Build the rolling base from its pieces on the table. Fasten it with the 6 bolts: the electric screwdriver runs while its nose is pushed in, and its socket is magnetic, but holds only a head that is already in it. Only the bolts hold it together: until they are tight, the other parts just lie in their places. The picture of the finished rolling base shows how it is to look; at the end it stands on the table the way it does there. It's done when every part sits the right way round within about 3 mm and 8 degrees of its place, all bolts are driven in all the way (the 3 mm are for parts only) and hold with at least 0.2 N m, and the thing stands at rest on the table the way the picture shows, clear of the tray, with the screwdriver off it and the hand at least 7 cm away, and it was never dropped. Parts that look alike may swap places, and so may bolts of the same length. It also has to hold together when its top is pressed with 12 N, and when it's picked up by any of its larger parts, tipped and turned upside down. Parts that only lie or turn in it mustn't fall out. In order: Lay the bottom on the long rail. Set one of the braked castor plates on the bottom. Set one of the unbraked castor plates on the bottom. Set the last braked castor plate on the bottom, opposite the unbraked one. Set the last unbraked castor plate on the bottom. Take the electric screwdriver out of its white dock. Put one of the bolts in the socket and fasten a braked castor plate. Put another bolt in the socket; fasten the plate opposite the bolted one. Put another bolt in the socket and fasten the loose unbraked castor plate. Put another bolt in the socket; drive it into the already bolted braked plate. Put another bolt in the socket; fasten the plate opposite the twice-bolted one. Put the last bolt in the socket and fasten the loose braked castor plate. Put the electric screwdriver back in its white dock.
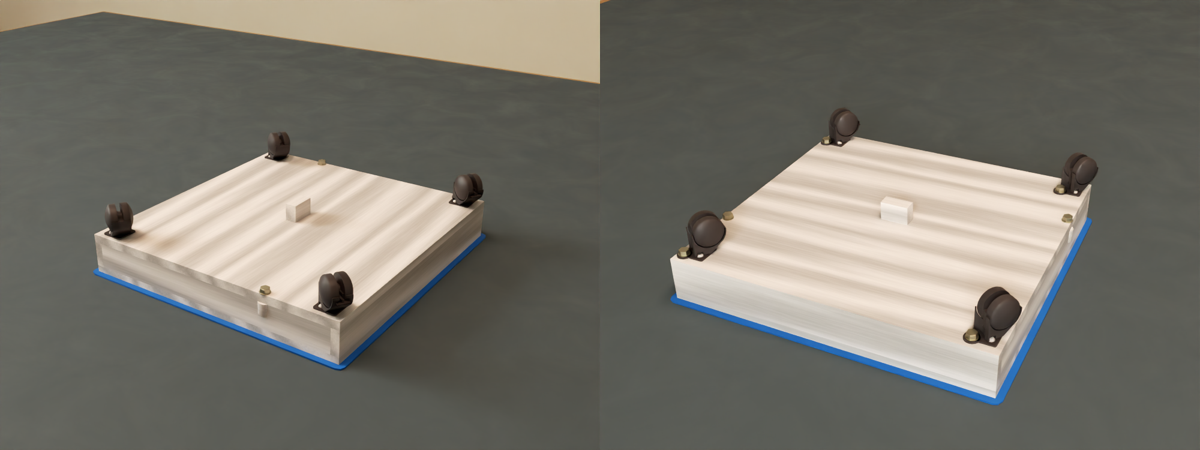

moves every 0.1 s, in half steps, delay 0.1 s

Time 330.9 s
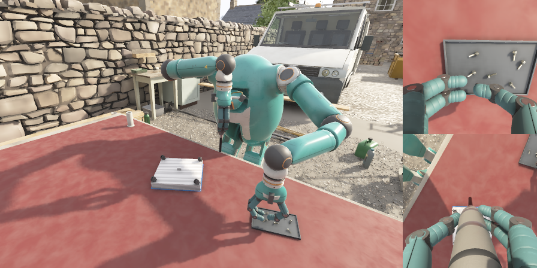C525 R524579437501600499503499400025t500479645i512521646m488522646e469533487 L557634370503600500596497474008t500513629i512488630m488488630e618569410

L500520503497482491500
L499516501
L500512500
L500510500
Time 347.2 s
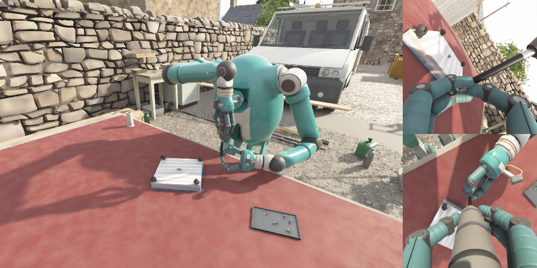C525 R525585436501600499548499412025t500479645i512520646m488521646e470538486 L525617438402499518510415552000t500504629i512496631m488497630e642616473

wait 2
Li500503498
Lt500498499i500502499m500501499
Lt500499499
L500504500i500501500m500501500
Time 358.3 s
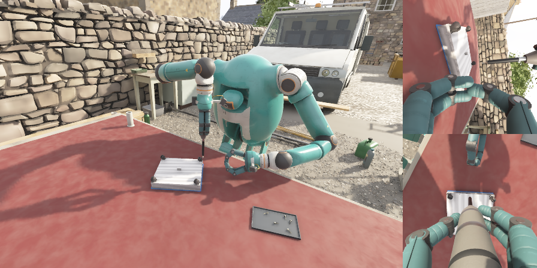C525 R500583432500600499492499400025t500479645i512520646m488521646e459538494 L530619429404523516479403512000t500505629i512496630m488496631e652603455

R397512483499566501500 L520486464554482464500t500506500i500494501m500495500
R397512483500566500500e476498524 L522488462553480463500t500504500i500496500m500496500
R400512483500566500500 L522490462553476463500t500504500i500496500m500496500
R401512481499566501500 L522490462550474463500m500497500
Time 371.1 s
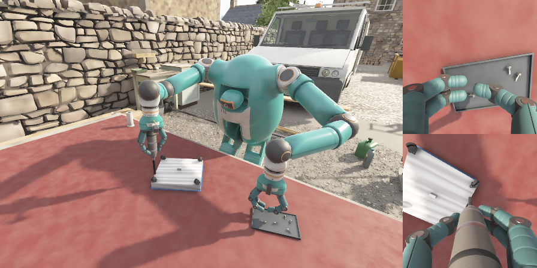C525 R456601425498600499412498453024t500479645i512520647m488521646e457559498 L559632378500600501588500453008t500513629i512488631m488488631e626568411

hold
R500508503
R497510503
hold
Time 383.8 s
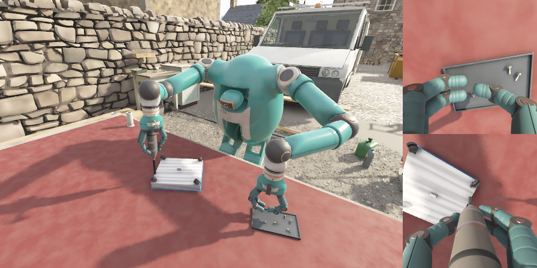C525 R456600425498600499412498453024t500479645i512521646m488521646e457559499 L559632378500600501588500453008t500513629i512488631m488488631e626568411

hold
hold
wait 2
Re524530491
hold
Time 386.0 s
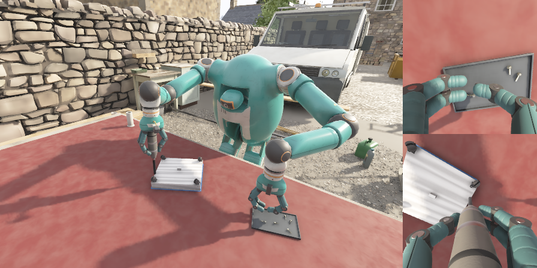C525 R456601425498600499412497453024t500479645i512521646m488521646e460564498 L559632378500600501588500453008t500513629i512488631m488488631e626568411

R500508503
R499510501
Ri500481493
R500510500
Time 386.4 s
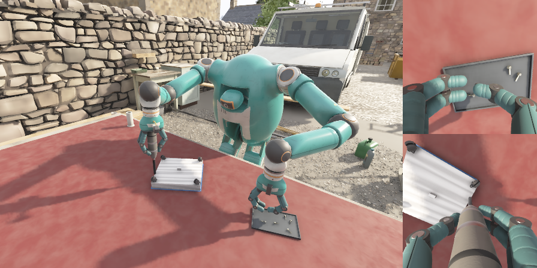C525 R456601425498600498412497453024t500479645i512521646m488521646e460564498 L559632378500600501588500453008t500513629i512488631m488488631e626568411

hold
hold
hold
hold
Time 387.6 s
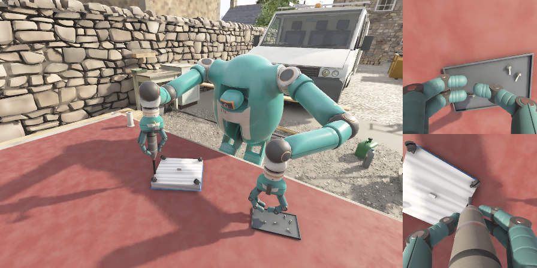C525 R456601425498600498412497453024t500479645i512521646m488521646e460564498 L559632378500600501588500453008t500513629i512488631m488488631e626568411

hold
hold
hold
hold
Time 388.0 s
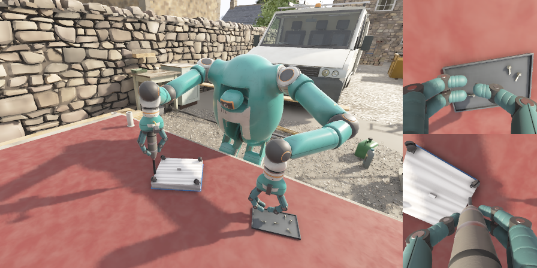C525 R456601425498600499412497453024t500479645i512521646m488521646e460564498 L559632378500600501588500453008t500513629i512488631m488488631e626568411

hold
hold
hold
hold
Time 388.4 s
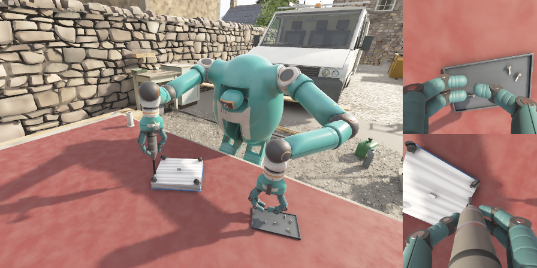C525 R456601425498600499412497453024t500479645i512521646m488521646e460564498 L559632378500600501588500453008t500513629i512488631m488488631e626568411

hold
hold
hold
hold
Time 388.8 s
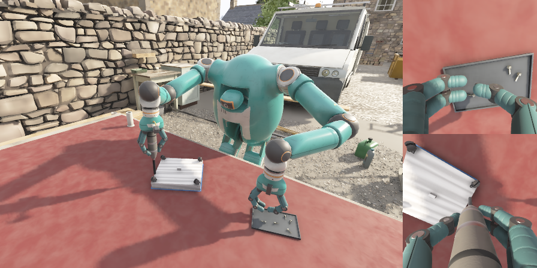C525 R456601425498600499412497453024t500479645i512521646m488521646e460564498 L559632378500600501588500453008t500513629i512488631m488488631e626568411

hold
R500512500
hold
R501510501
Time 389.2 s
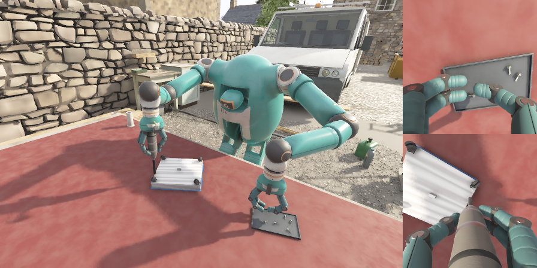C525 R456601425498600499412497453024t500479645i512521646m488521646e460564498 L559632378500600501588500453008t500513629i512488631m488488631e626568411

hold
hold
hold
hold
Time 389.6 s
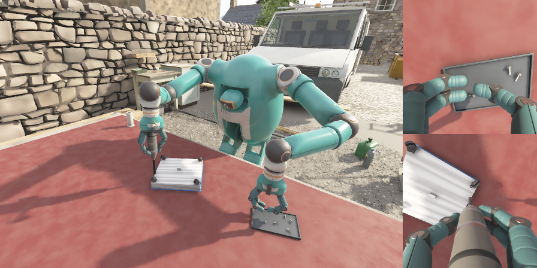C525 R456601425498600499412497453024t500479645i512521646m488521646e460564498 L559632378500600501588500453008t500513629i512488631m488488631e626568411

hold
hold
hold
hold
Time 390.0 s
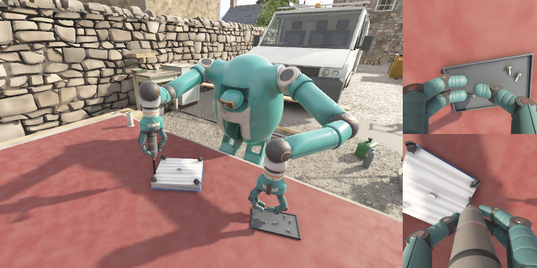C525 R456601425498600499412497453024t500479645i512521646m488521646e460564498 L559632378500600501588500453008t500513629i512488631m488488631e626568411

hold
hold
hold
hold
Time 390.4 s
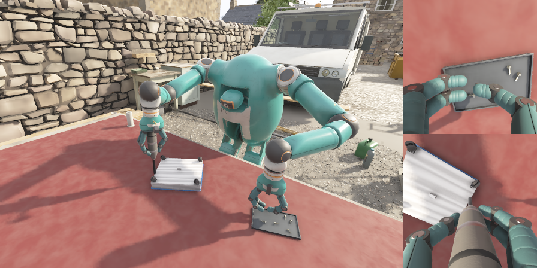C525 R456601425498600499412497453024t500479645i512521646m488521646e460564498 L559632378500600501588500453008t500513629i512488631m488488631e626568411

Re563558478
Rm500484495
Ri500482493m500485495
hold
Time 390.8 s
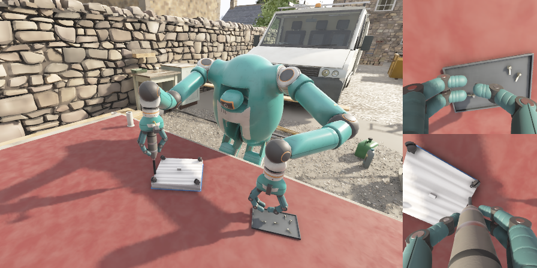C525 R456601425498600498412497453024t500479645i512520646m488521646e468571495 L559632378500600501588500453008t500513629i512488631m488488631e626568411

R499510501
hold
hold
hold
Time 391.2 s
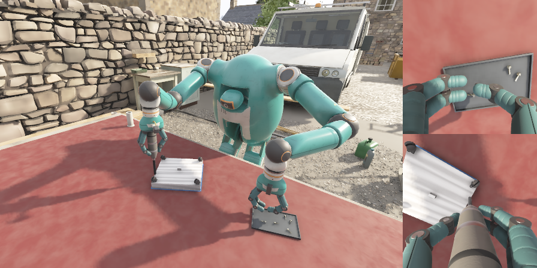C525 R456601425498600498412498453024t500479645i512520646m488520646e468570495 L559632378500600501588500453008t500513629i512488631m488488631e626568411

hold
hold
R500510500
hold
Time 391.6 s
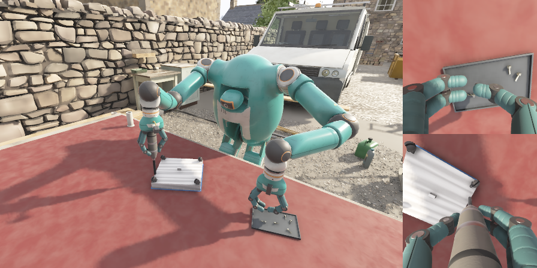C525 R456602425498600498412498453024t500479645i512520646m488520646e468570495 L559632378500600501588500453008t500513629i512488631m488488631e626568411

hold
hold
R499510501
hold
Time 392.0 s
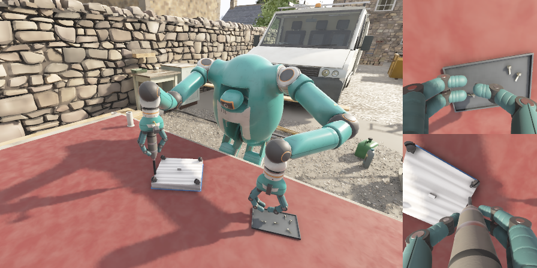C525 R456602425498600498412498453024t500479645i512520646m488520646e468571495 L559632378500600501588500453008t500513629i512488631m488488631e626568411

hold
hold
hold
R500510500
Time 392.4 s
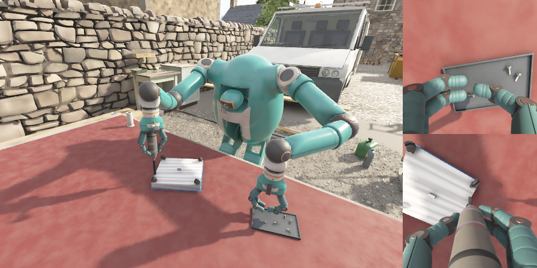C525 R456602425498600498412498453024t500479645i512520646m488520646e468571495 L559632378500600501588500453008t500513629i512488631m488488631e626568411

hold
hold
hold
hold
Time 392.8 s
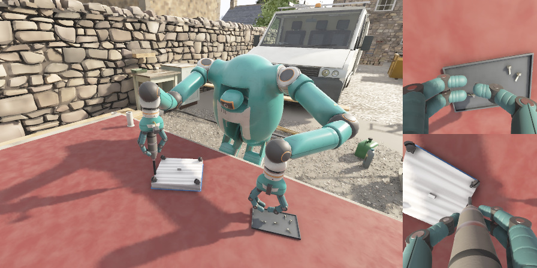C525 R456602425498600498412498453024t500479645i512520646m488520646e468571495 L559632378500600501588500453008t500513629i512488631m488488631e626568411

R500510503
hold
hold
R500510500
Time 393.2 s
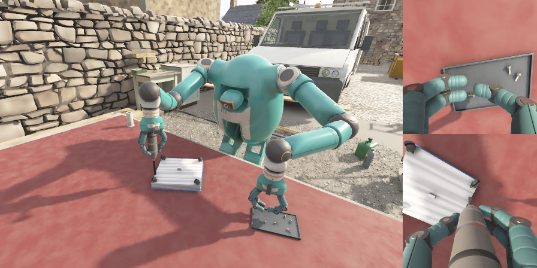C525 R456602425498600498412497453024t500479645i512520646m488520646e468571495 L559632378500600501588500453008t500513629i512488631m488488631e626568411

hold
hold
hold
hold
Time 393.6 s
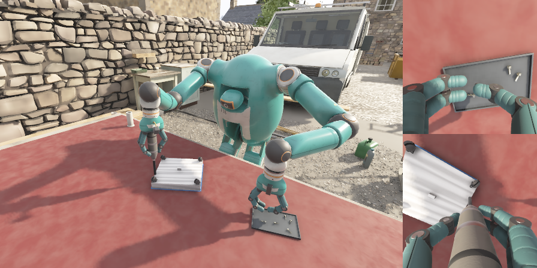C525 R456602425498600498412497453024t500479645i512520646m488520646e468571495 L559632378500600501588500453008t500513629i512488631m488488631e626568411

R499510501
hold
hold
hold
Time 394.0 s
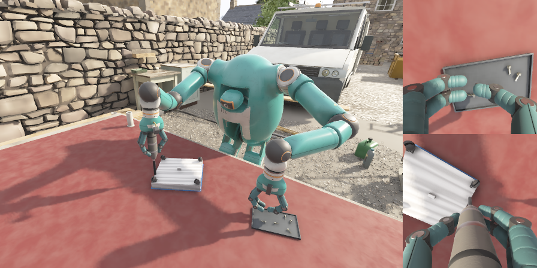C525 R456602425498600498412498453024t500479645i512520646m488520646e468571495 L559632378500600501588500453008t500513629i512488631m488488631e626568411

R500510500
hold
hold
hold
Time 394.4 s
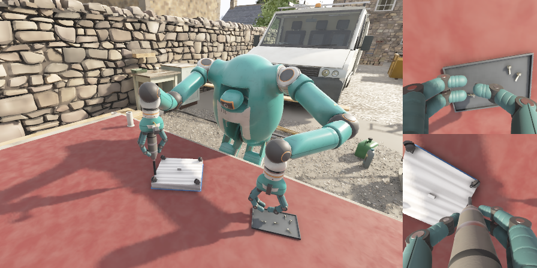C525 R456602425498600498412498453024t500479645i512520646m488520646e468571495 L559632378500600501588500453008t500513629i512488631m488488631e626568411

R499510501
hold
hold
hold
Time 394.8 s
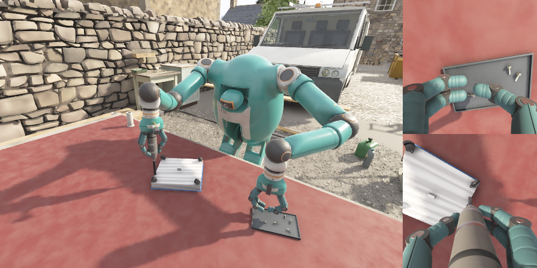C525 R456602425498600498412498453024t500479645i512520646m488520646e468571495 L559632378500600501588500453008t500513629i512488631m488488631e626568411

hold
R500510500
hold
hold
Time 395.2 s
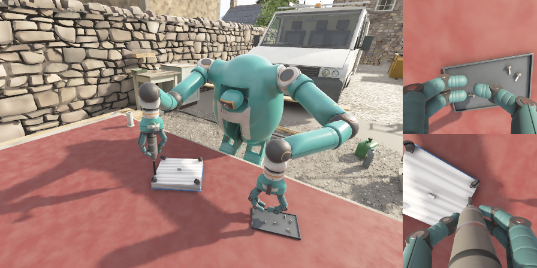C525 R456603425498600498412498453024t500479645i512520646m488520646e468571495 L559632378500600501588500453008t500513629i512488631m488488631e626568411

hold
R500510503
hold
R499510501
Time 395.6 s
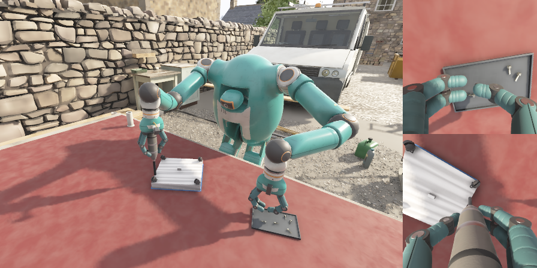C525 R456603425498600498412497452024t500479645i512521646m488520646e468571495 L559632378500600501588500453008t500513629i512488631m488488631e626568411

hold
hold
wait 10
R500508503501502501500
R501506501501508501500
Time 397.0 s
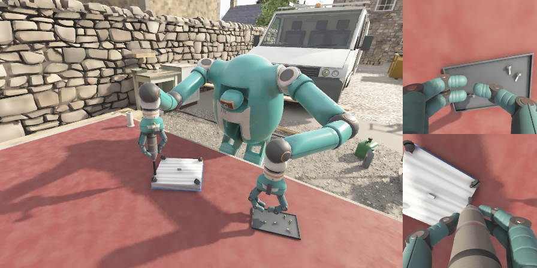C525 R456603425498600498412498453024t500479645i512521646m488520646e468571495 L559632378500600501588500453008t500513629i512488631m488488631e626568411

R500504500501512499500
R499502501501512499500
R499500501e493496501
R501498501501498501500
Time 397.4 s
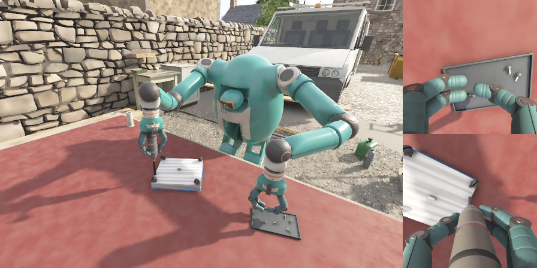C525 R456602425498600499409498459024t500479645i512521646m488520646e468571495 L559632378500600501588500453008t500513629i512488631m488488631e626568411

R501498501501494501500
R500496500
R499492501501500499500
R499490501e493488501
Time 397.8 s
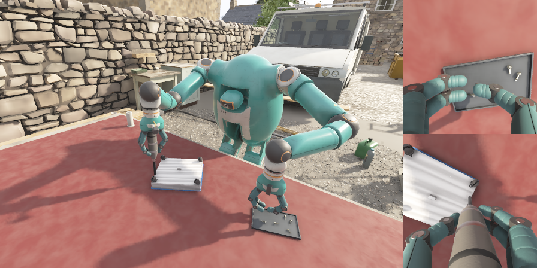C525 R456602425498600499410497457024t500479645i512521647m488520647e467570495 L559632378500600501588500453008t500513629i512488631m488488631e626568411

R500488500
R500488500
R501492501e493492501
R500494500
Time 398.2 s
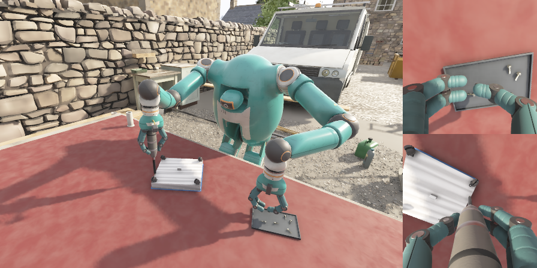C525 R456600425498600499410498457024t500479645i512521647m488521647e465568495 L559632378500600501588500453008t500513629i512488631m488488631e626568411

hold
hold
hold
hold
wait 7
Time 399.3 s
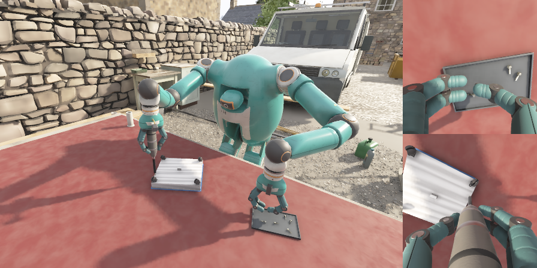C525 R456599425498600499410498457024t500479645i512521647m488520647e465568495 L559632378500600501588500453008t500513629i512488631m488488631e626568411

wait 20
Rm500484494
hold
hold
hold
hold
hold
hold
hold
hold
hold
hold
hold
hold
hold
hold
hold
hold
R503494500500498500500 L500498500500502500500
R513478502500494500500e484482504 L496486496500512500500
R530462505500486500500e473470509 L492478489499526501500
R558460511500470500500e473470509 L488484481499546501500
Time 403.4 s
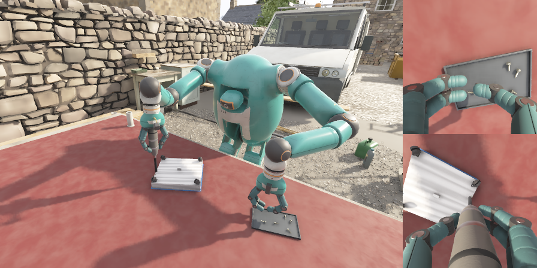C525 R460594426498600499413498450024t500479645i512521647m488520647e462565495 L558629376500600500581500441008t500513629i512488631m488488631e625567410

R587468516500456500500e481476507 L483494477500560500500
R597470517501450499500e490478501 L482500476500564500500
R597470517501450499500e497474494 L483502477500558500500
R594470517501450499500e499466493 L490516487499538499500
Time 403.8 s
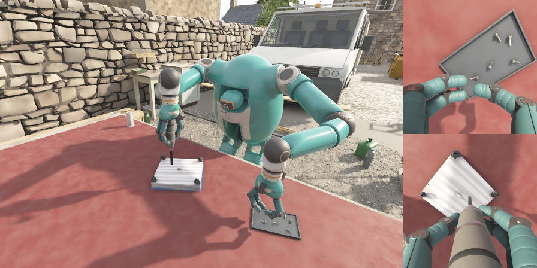C525 R481589429498600499437498422024t500479645i512521647m488520647e460560496 L554630371500600501548501412008t500513629i512488631m488488631e619566409

R594470517500448497500e499452490 L496520493497516500500
R597470517500448497500e503442486 L499516499
R599470516501450499500e509434480
R599468516501450499500e517428478 L501500501500500500500
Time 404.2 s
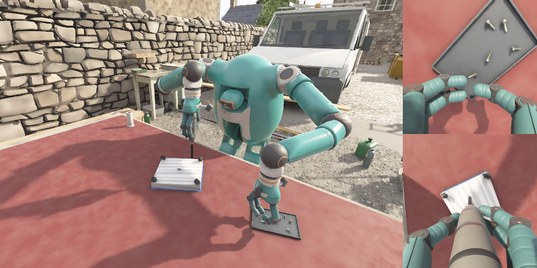C525 R502583433498600499471498404024t500479645i512521647m488520647e461548493 L554633371500600500544500410008t500513629i512488631m488488631e618567409

R597468514501450499500e523426478
R597466514499448499500e532426478
R586476517500454500500 L500502500
R559492512501470499500
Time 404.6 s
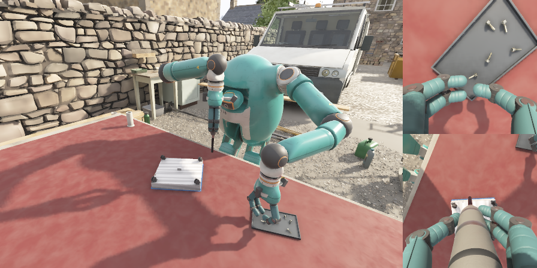C525 R520578436499600498502498400024t500479645i512521647m488520647e467534488 L554632371500600500544500410008t500513629i512488631m488488631e618566409

R530512505500484497500
R508510500
hold
hold
